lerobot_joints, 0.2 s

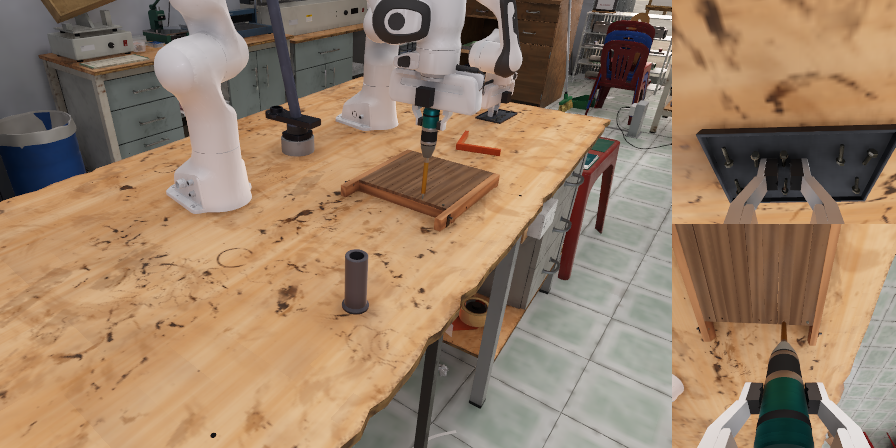R joints 16 0 14 137 -1 43 -60, 486 -118 218, 0 -1 -100, 100 0 0, 35. L joints -28 25 -13 146 32 11 -78, 352 677 15, 0 0 -100, 11 99 0, 10. Camera 935 -1072 560, -51 70 -50, 80 59 0
{"right_j1.pos": 15.6, "right_j2.pos": -0.3, "right_j3.pos": 14.2, "right_j4.pos": 137.3, "right_j5.pos": -0.8, "right_j6.pos": 43.3, "right_j7.pos": -59.6, "right_grip.pos": 44, "left_j1.pos": -28.2, "left_j2.pos": 25.3, "left_j3.pos": -13.0, "left_j4.pos": 145.7, "left_j5.pos": 32.0, "left_j6.pos": 10.9, "left_j7.pos": -77.9, "left_grip.pos": 12}

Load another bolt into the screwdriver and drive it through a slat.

{"right_j1.pos": 15.5, "right_j2.pos": -0.6, "right_j3.pos": 14.1, "right_j4.pos": 137.8, "right_j5.pos": -0.7, "right_j6.pos": 43.1, "right_j7.pos": -59.7, "right_grip.pos": 0, "left_j1.pos": -28.1, "left_j2.pos": 25.3, "left_j3.pos": -13.1, "left_j4.pos": 145.7, "left_j5.pos": 31.9, "left_j6.pos": 10.9, "left_j7.pos": -77.8, "left_grip.pos": 12}
